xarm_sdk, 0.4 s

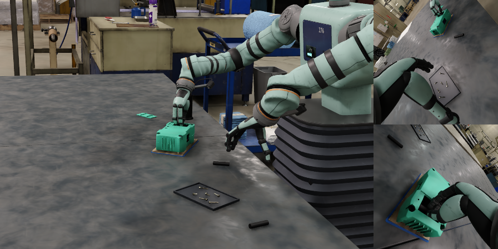R 480 -190 67, 0 0 -100, 65 76 0, 2, tips 13 33 104, 20 46 105, 5 47 105. L 432 330 130, 0 -1 -100, -51 86 -1, 81, tips 13 18 99, 18 -97 100, 4 -98 101. Base. Camera 902 1530 566, -24 -93 -27, -97 24 3
right.set_servo_cartesian([480.1, -190.3, 66.5, 180.0, -0.2, 139.8])
right.set_gripper_position(18)
right.move_thumb(12.8, 32.5, 104.2)
right.move_index(19.7, 46.5, 105.3)
right.move_middle(5.2, 47.2, 105.3)
left.set_servo_cartesian([432.0, 330.0, 130.2, -179.6, -0.1, -149.6])
left.set_gripper_position(850)
left.move_thumb(12.8, 18.2, 98.8)
left.move_index(17.8, -97.3, 99.6)
left.move_middle(3.7, -97.6, 100.7)
base.move(0.0, 0.0, 0.0)

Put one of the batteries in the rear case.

right.set_servo_cartesian([480.3, -190.4, 68.4, 180.0, -0.2, 139.8])
right.set_gripper_position(41)
right.move_thumb(12.8, 29.9, 104.9)
right.move_index(19.7, 46.7, 105.3)
right.move_middle(5.1, 46.8, 104.9)
left.set_servo_cartesian([431.9, 330.0, 130.3, -179.7, -0.1, -149.6])
left.move_thumb(12.9, 18.2, 98.8)
left.move_index(17.8, -97.5, 99.2)
base.move(0.0, -0.1, 0.0)
